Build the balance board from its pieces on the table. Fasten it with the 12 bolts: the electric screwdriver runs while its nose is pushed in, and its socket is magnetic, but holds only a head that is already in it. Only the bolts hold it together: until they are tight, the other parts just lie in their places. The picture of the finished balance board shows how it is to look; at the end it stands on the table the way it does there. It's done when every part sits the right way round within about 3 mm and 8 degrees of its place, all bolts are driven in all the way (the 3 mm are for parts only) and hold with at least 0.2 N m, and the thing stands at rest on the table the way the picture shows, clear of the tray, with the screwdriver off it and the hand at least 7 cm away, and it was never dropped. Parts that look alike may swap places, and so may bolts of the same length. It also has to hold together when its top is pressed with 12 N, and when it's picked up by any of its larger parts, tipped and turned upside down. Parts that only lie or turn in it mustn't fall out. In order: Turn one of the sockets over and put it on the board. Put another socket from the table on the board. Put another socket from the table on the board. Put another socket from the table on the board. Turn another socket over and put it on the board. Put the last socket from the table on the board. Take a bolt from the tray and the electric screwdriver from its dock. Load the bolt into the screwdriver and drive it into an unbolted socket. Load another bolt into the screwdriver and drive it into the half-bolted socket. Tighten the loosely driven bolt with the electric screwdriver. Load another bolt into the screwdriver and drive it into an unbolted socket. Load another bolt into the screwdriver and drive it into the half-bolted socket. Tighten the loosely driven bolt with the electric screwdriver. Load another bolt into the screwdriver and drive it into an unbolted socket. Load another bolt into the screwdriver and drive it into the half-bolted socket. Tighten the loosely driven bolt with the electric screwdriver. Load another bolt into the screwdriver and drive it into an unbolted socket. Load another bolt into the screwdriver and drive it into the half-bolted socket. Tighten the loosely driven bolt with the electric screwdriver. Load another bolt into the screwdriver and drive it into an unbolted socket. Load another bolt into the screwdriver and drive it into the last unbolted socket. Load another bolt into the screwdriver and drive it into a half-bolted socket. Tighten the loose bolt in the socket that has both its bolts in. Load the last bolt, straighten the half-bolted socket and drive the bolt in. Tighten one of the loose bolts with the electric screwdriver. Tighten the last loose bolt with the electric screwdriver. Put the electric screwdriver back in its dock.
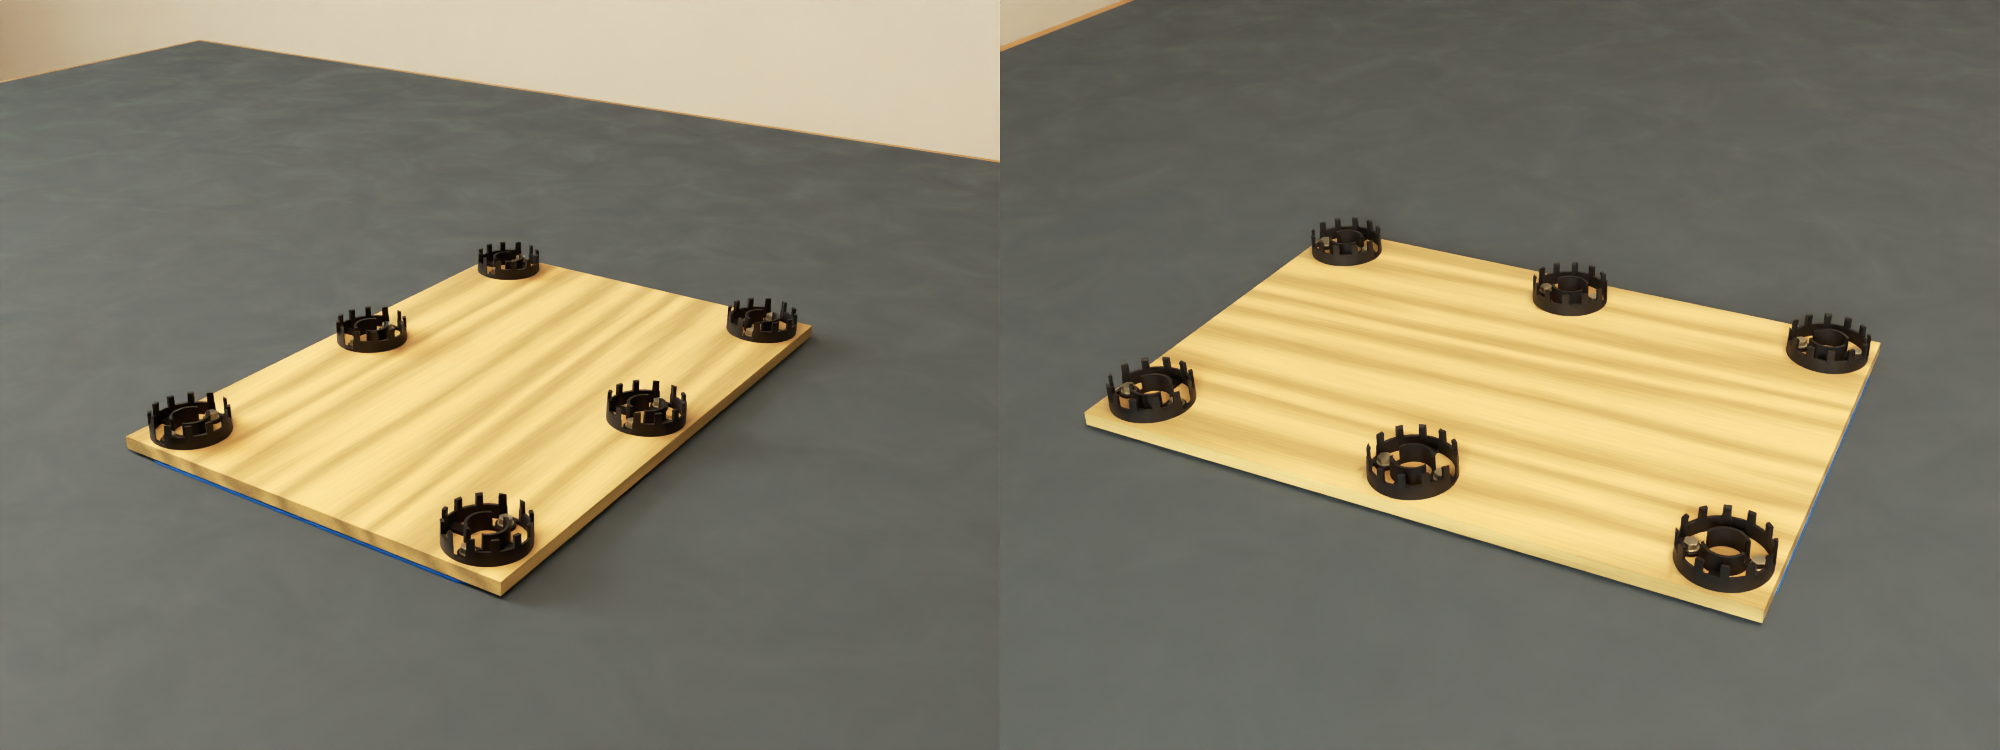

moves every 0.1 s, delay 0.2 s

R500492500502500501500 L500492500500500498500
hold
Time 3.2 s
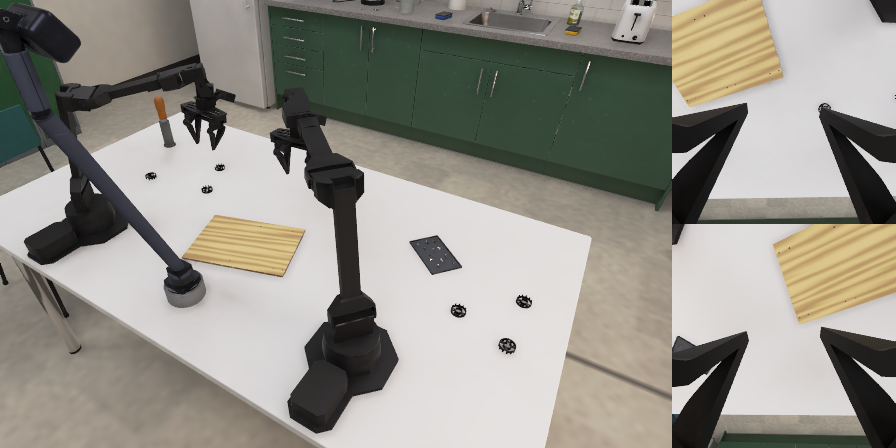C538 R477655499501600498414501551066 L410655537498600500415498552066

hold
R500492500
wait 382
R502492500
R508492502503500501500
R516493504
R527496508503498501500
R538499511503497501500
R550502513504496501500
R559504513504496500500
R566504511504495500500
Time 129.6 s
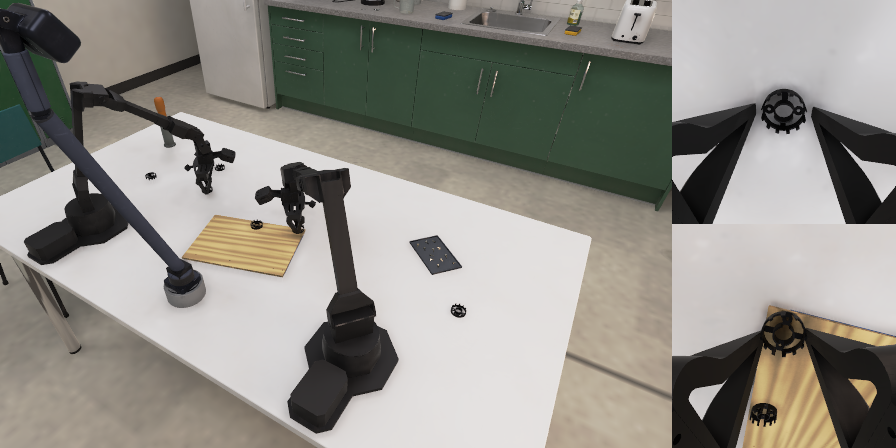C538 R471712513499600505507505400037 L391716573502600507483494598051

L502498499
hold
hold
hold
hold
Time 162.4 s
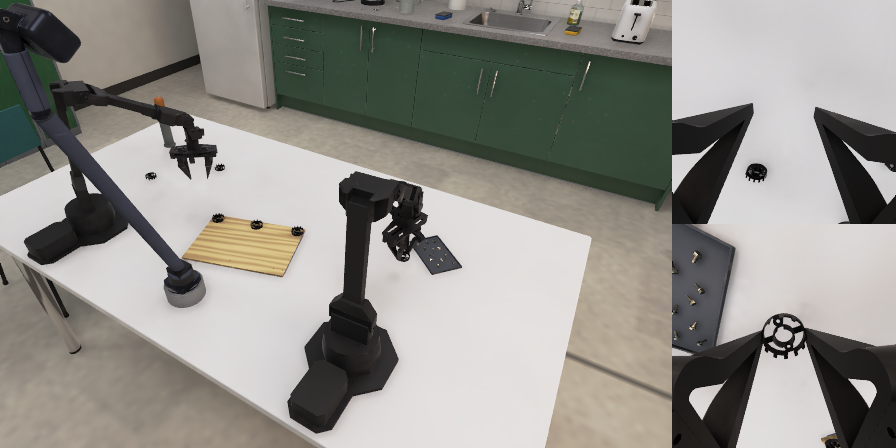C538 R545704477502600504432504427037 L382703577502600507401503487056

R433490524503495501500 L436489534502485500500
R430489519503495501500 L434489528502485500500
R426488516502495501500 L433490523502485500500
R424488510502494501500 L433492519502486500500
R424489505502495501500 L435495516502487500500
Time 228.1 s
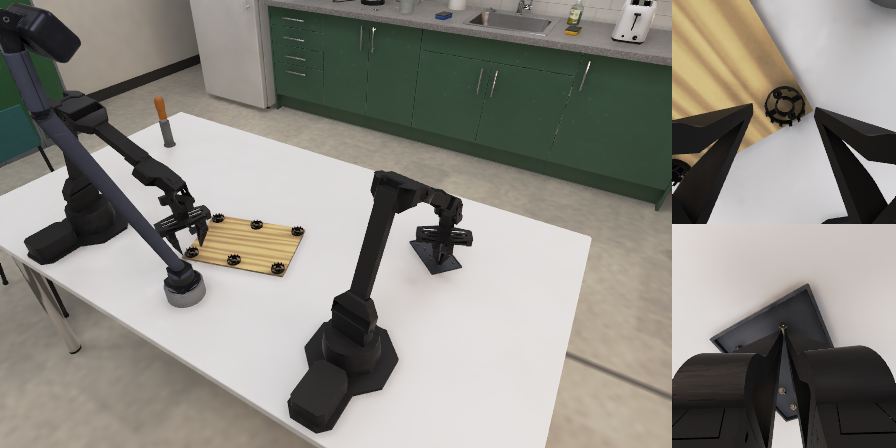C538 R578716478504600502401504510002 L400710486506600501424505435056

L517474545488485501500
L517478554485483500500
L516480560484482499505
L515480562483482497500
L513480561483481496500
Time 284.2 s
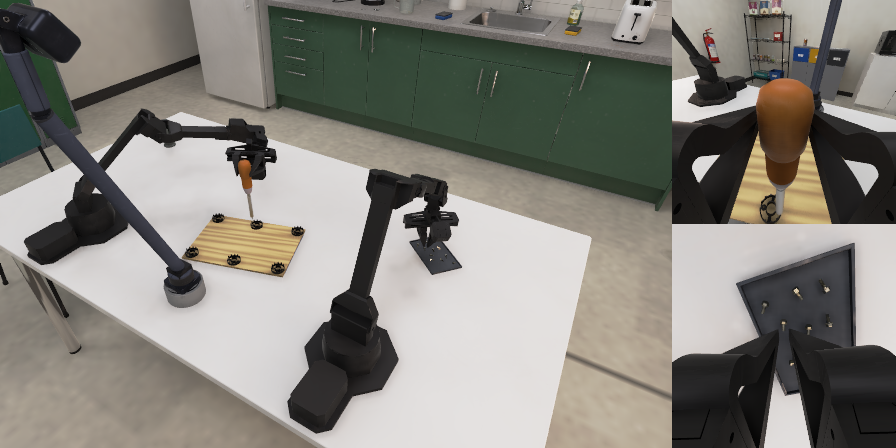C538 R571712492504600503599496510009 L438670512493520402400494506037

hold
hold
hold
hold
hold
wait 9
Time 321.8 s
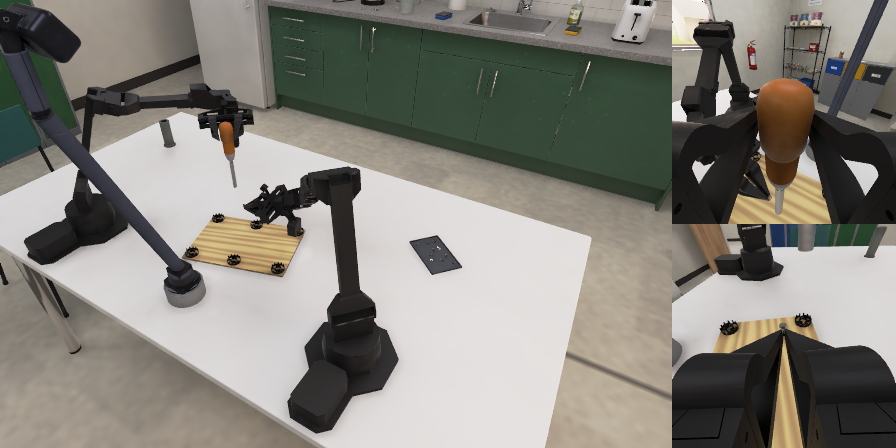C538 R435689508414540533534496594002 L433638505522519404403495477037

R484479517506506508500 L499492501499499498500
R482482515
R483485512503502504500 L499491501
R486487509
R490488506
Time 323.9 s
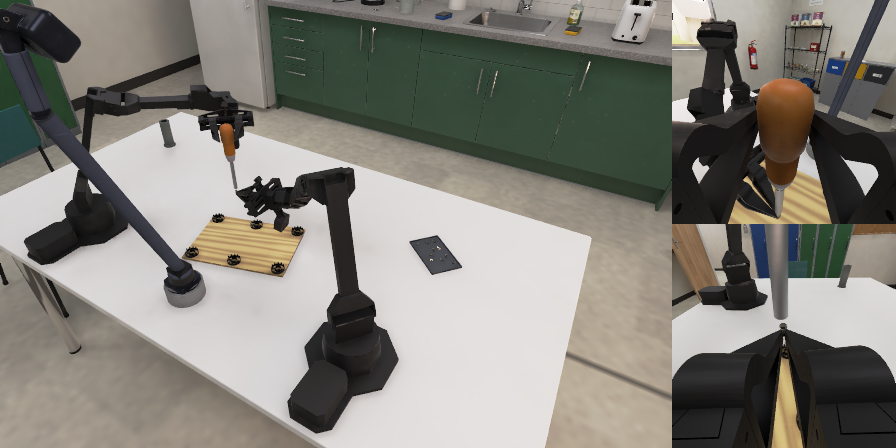C538 R429683515414527544544494590002 L433639506522519404403495476037

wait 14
L498491501
L498493502
L497495502
L498496501
L498496500
hold
L498493500
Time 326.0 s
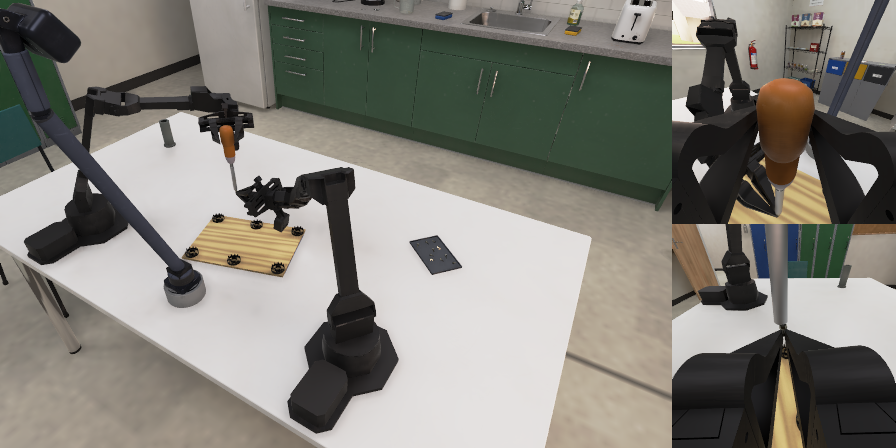C538 R429683515414527544544494590002 L433641506522519404403495476037

L498492499500500497500
R496489502
hold
hold
L498490500
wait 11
L498488499
L499485499
L499485501
L499486502
hold
L500486502
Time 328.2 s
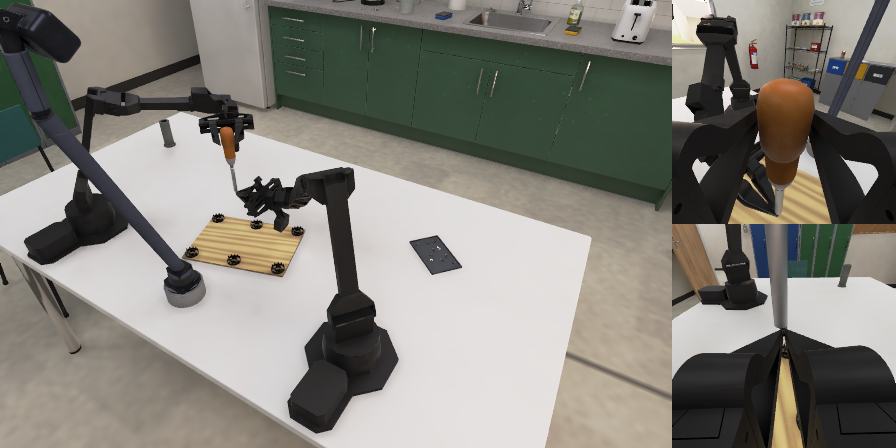C538 R429684515414527544544494590002 L433642506522519404403494476037

L500487502
L501488502
L500489501
L499489501
hold
L499489500
L498489500
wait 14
L498488499
L499485499
L500484499
L500484500
L500485501
hold
L500487501
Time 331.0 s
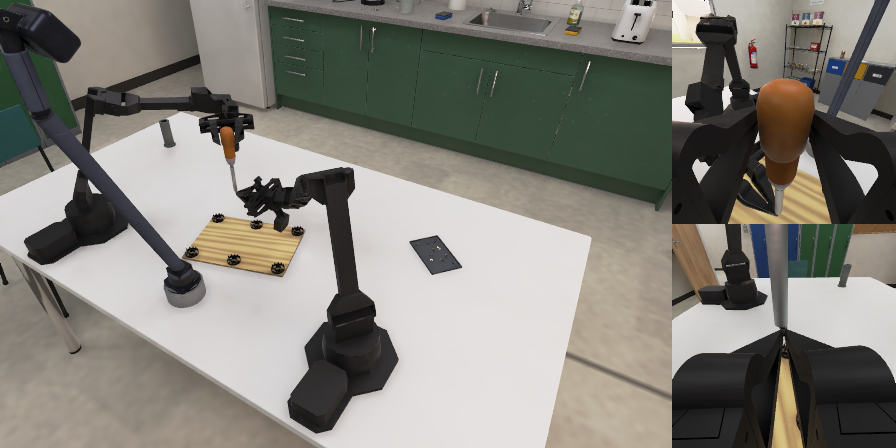C538 R429684515414527544544494590002 L433641506522519404403494476037

L501488501
hold
L499488500
L498487499
hold
L497487499
hold
L496487499
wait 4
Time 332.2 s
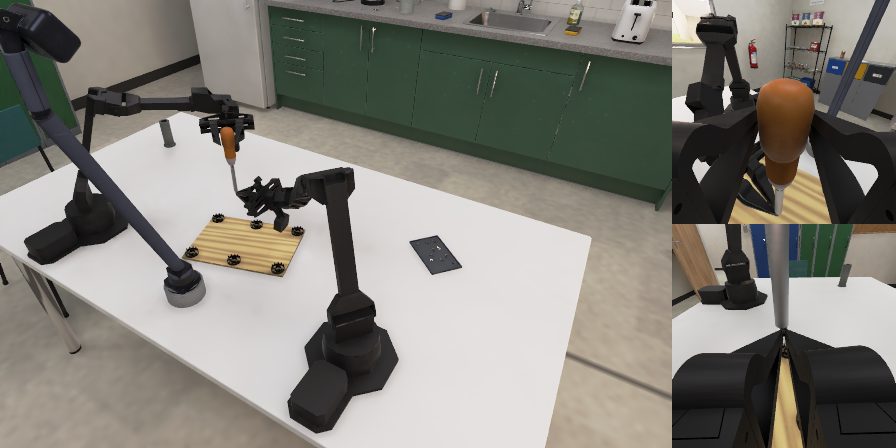C538 R429684515414527544544494590002 L433642506522519404403494476037

hold
hold
hold
hold
hold
hold
hold
L496487500
L496488500
L496488501
hold
L496488501
hold
L497488502
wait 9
L497488501
L497489502
L497490503
L497491503
L498492503
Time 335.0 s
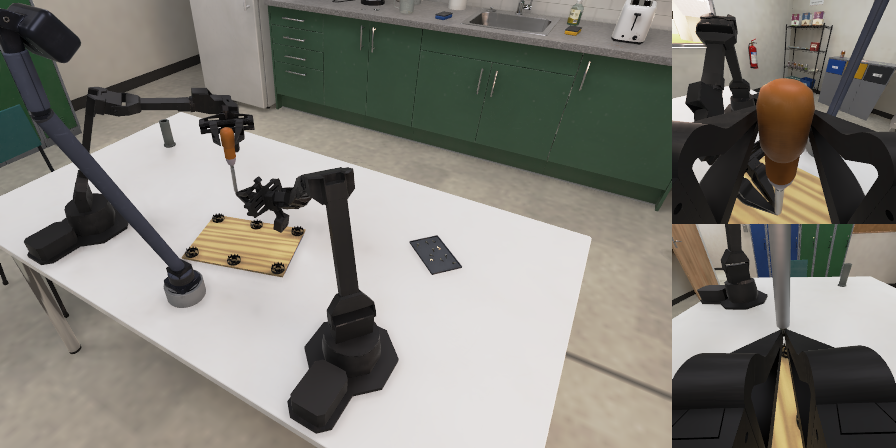C538 R429684515414527544544495590002 L433642506522519404403494477037

hold
L498491503
hold
hold
hold
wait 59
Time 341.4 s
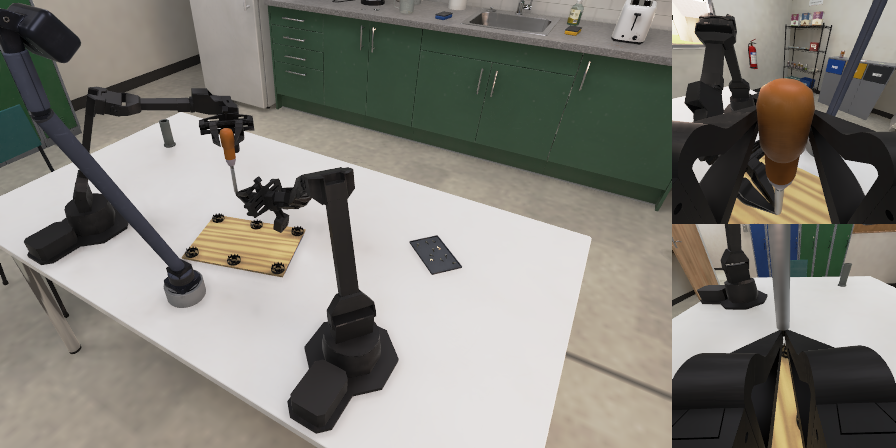C538 R429684515414527544544495590002 L432643506522519404403495477037

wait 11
R497486502502500502515
R497486502502500502514
hold
hold
hold
hold
R499485501
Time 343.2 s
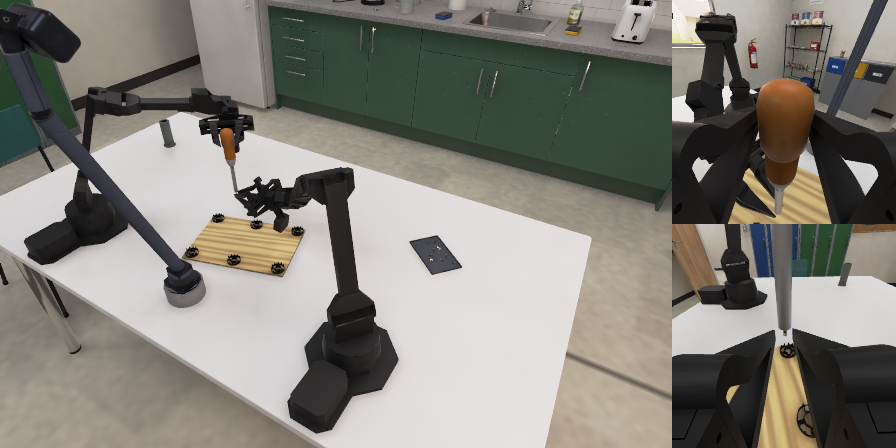C538 R429684515414527544544495590016 L432643507522519404403494477037

R504483499504500502500
R511482497
R520482494505500501500
R528482494506500500500
R531484494509498498500
R530485496512496496500 L500489502
R528482502516494494500 L504489502499499495500
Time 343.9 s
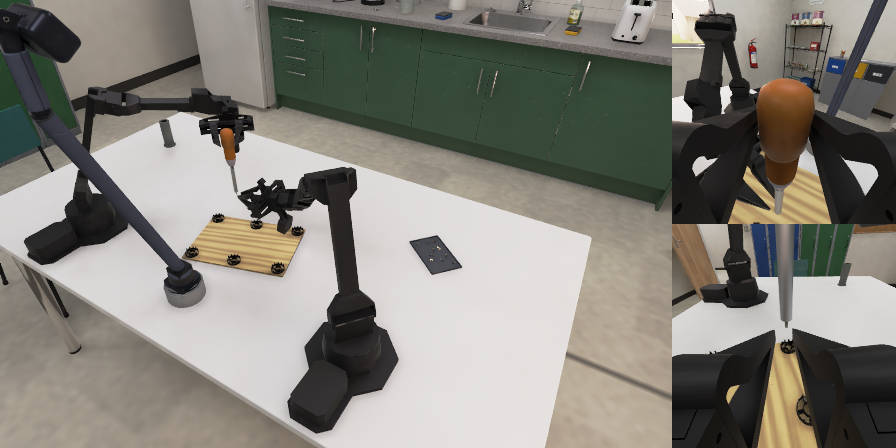C538 R432684513414528543544494590016 L432643507522519404403494477037

R525482507519493492500 L509492504499498495500
R523488509520492489500 L515499505499496494500
R521493511521491488503 L520507507499495494500
R520494512521490487500 L525518510500494495500
R522495513521489487500 L529525512500493496500
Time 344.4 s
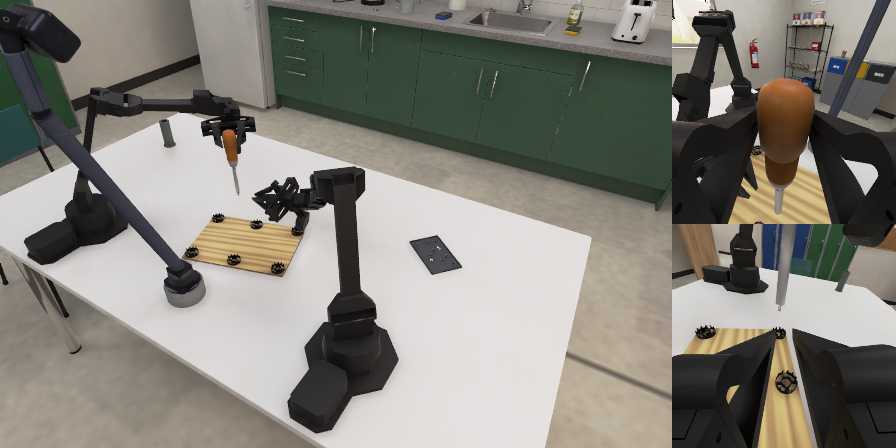C538 R443685513414530541535476591016 L434645507523519405403495476037

R524497514521489486496 L529528512500493496500
R526497514521489486495 L526529510500493496500
R527497514520490485500 L520528505500495497500
R527498514520489485500 L514524501
R527498514520489485500 L508517497
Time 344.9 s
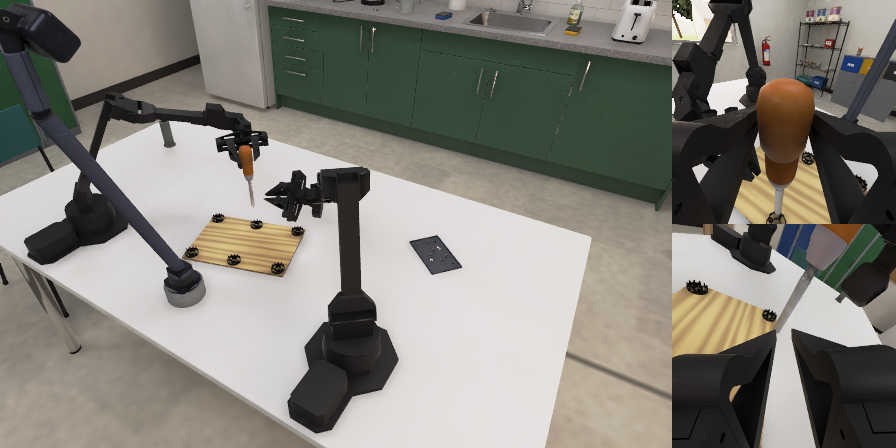C538 R451687516415537537514448584014 L444660511530520407405495468037

R529500514520488485500 L504510495
R531500514519488485500 L501503494
R534501513518488484503 L501498495
R536500512518488484500
R537499511518488483500
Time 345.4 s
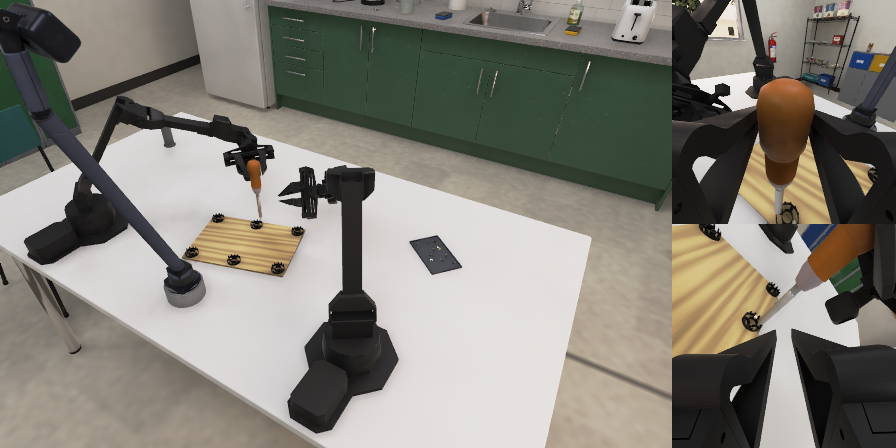C538 R462690519418547533488429570014 L447670511533521408406496466037

R539500510518488483496
R541501510517487483495
R542502510516487483500
R544502510515486483500
R546501509515486482500
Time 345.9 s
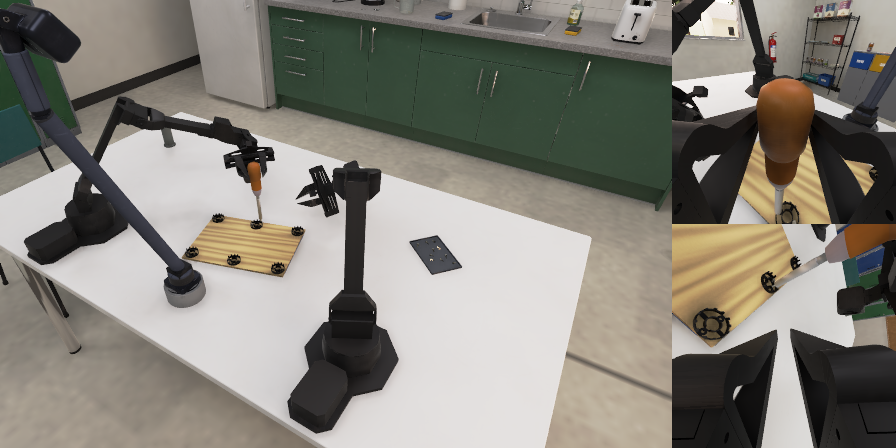C538 R477694522425559530458423547012 L447672511533521408406496466037

R548501507514486482500
R550502507514486481500
R552503506513486481503
R554503505512485481500
R556502503511485481496
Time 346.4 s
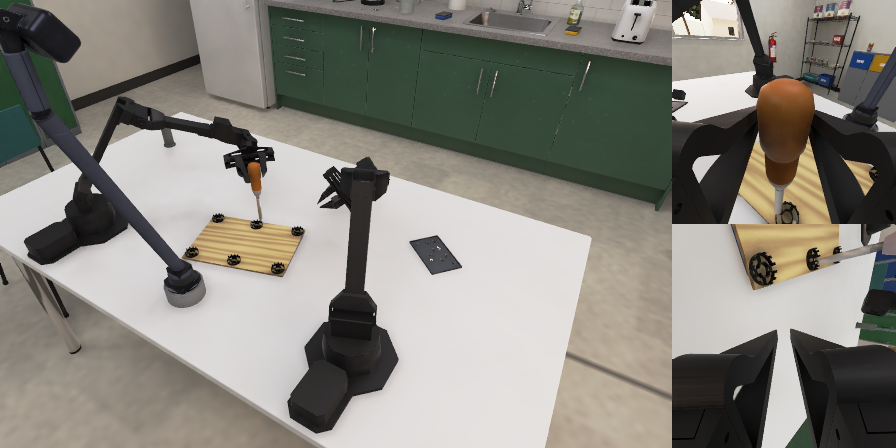C538 R492697523434570528435429527012 L447672511533521408406496466037

R557500502510485480500
R557499500509485480500
R558499498508484480500
R560499496507484480500
R563498495506484480500
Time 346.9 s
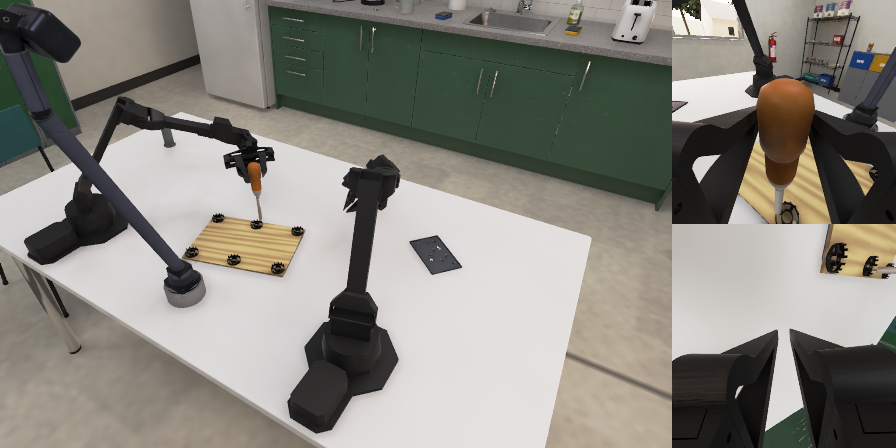C538 R515701522450584524414449500010 L447672511533521408406496466037

R566497494505484479500
R568496493504483479500
R569495491502483479503
R569493489501483479500
R570492487499484479500
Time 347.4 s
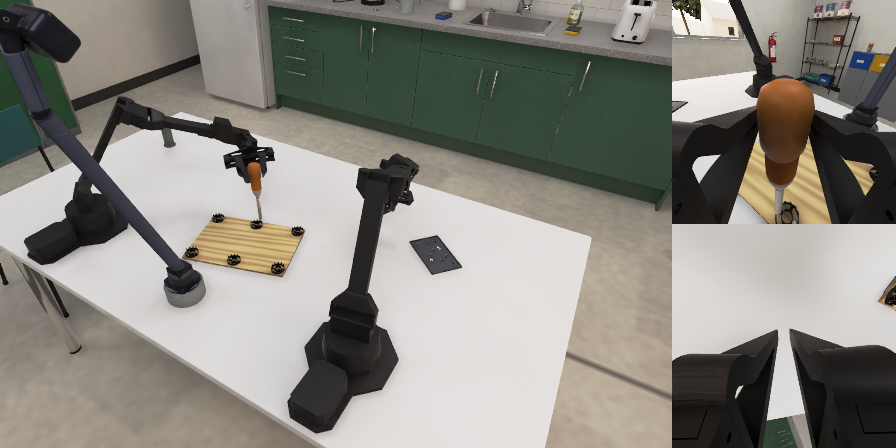C538 R536703518467593519407471479010 L447672511533521408406496466037

R571489484498484480496
R570489482497485480500
R566491482497486482500
R557497482496488484500
R544505484496490488500
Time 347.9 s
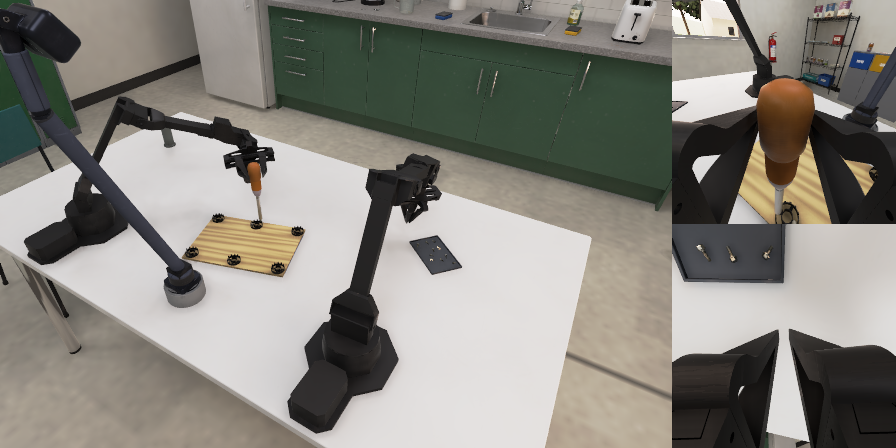C538 R561704511489599510409494458009 L447672511533521408406496466037

R531511488497493491500
R520515493499495494500
R512516496
R507514498
R505508499
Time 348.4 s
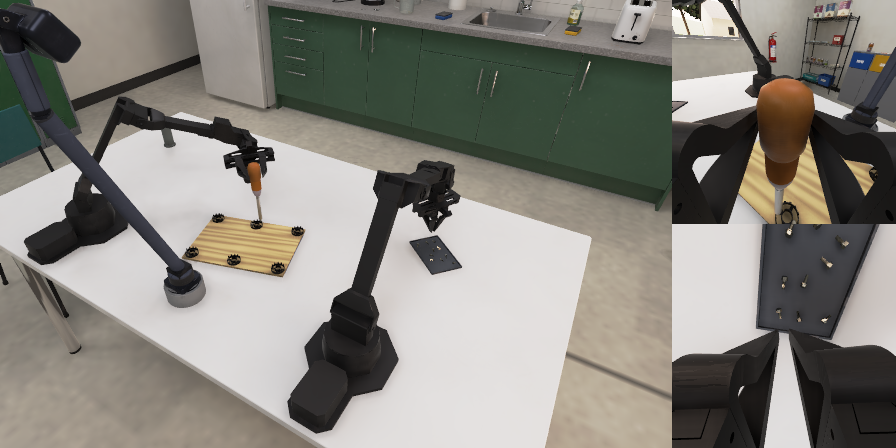C538 R577707505503600503416504447009 L447672511533521408406496466037

R505503499
hold
R504497500
hold
hold
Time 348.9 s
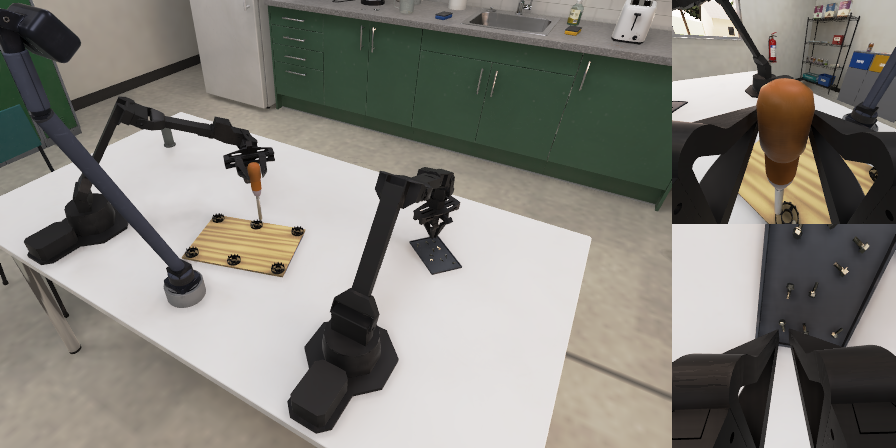C538 R578712504504600503416505445009 L447672511533521408406496466037

L501488497
hold
hold
hold
hold
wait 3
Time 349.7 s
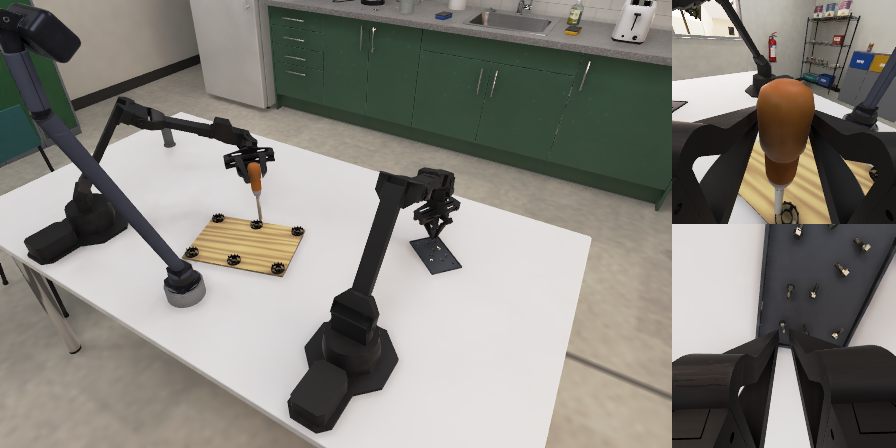C538 R578713504504600503416505446009 L447672511533521408406495466037

hold
hold
hold
hold
hold
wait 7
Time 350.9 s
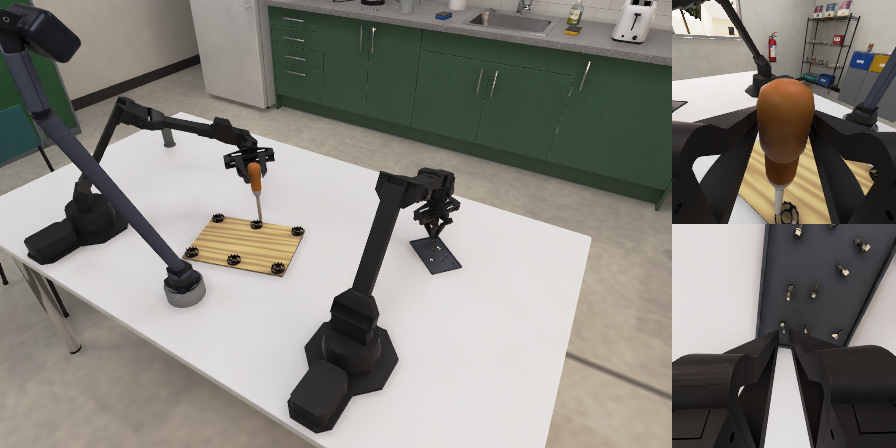C538 R578713504504600503416504446009 L447672511533521408406495466037

hold
hold
hold
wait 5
L501487497499500497500
hold
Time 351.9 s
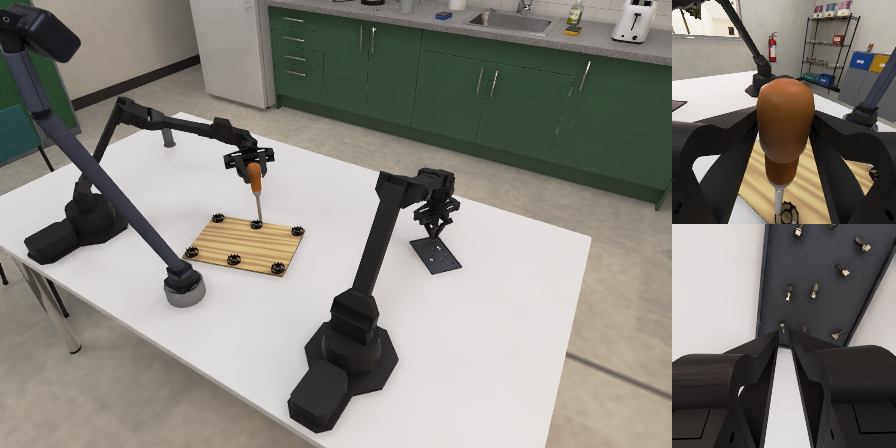C538 R578713504504600503416504446009 L447672511533521408406495466037

hold
hold
hold
hold
hold
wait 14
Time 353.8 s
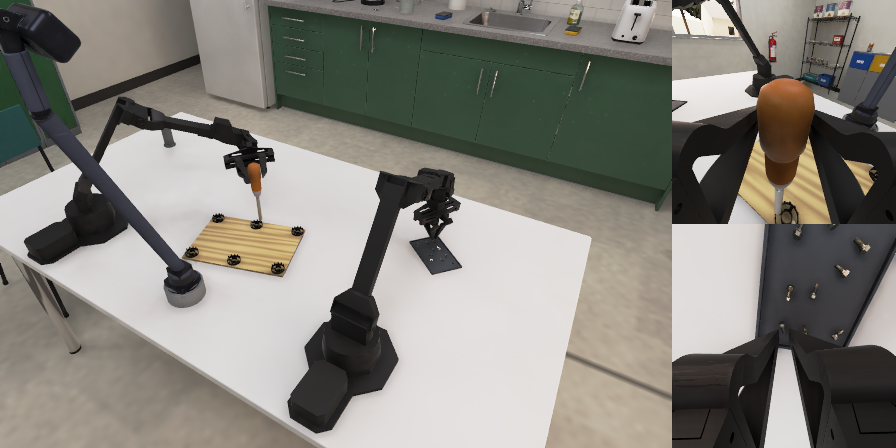C538 R578713504504600503416504446009 L447672511533521408406495466037

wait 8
L501487497
L500488496
L499489495
L499489494
R503495502 L499489493
R501498504 L499490493
R499501506 L498492494
R499503506 L498493496
R499502505 L499492497
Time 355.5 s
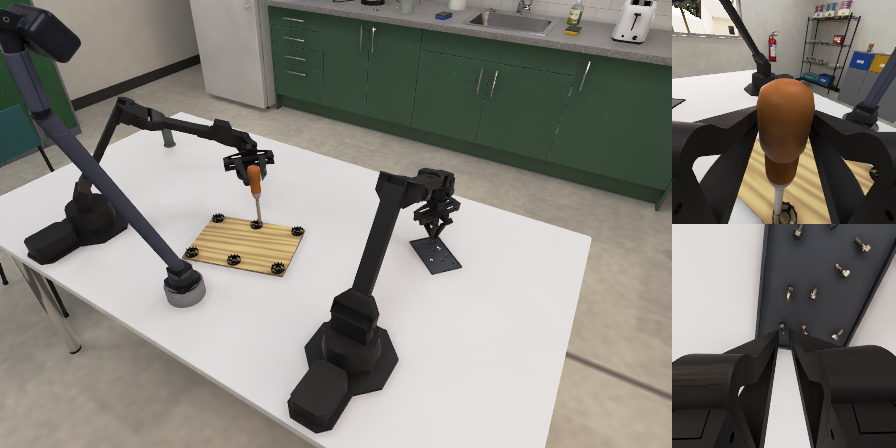C538 R578713504504600502416504446009 L446674510533521408406495466037

R499500504 L500491498
R499499503 L501491498
L501492498
R499498502
hold
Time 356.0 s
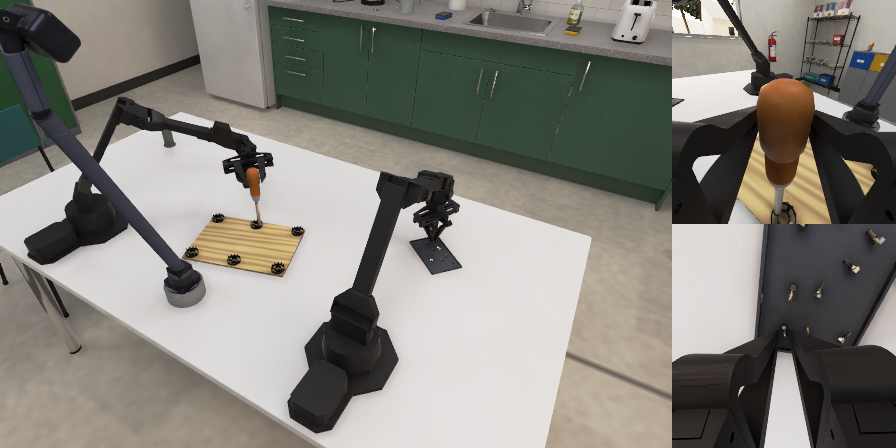C538 R578715504504600503416505446009 L446676509533520408406495466037

hold
hold
hold
hold
hold
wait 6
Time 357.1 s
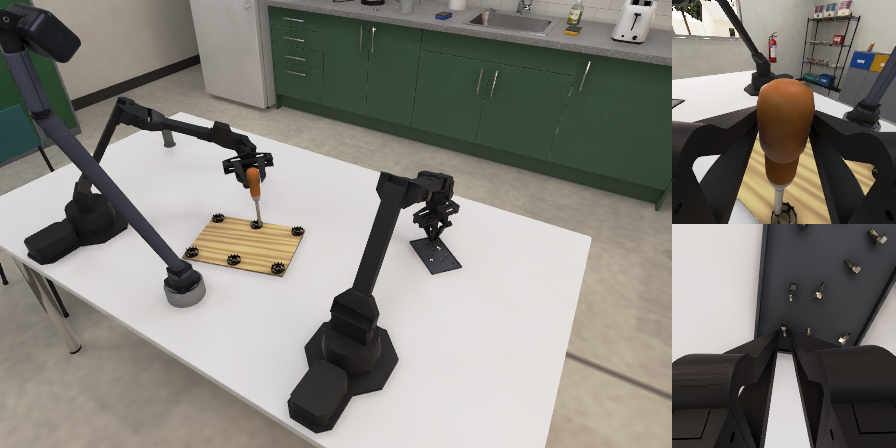C538 R578716504504600503416505445009 L446676509533520408406496466037

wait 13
R499497502501500499491 L502490499
L504486498
L504484499
L505484501
hold
L504484501
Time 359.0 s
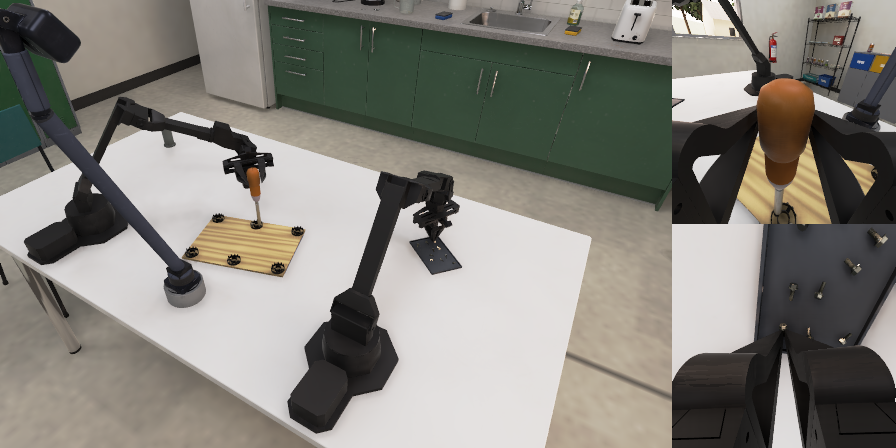C538 R578716504504600503416505445001 L446675509533520408406495465037

L503485501
L503486501
L503487502
L504487502
L504487502
hold
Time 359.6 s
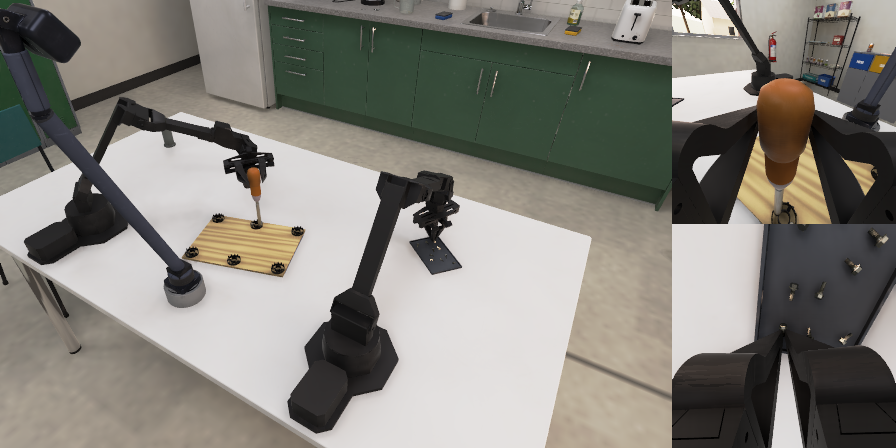C538 R578716504504600503416505445002 L446676509533520408406495466037

L503487503
hold
hold
hold
hold
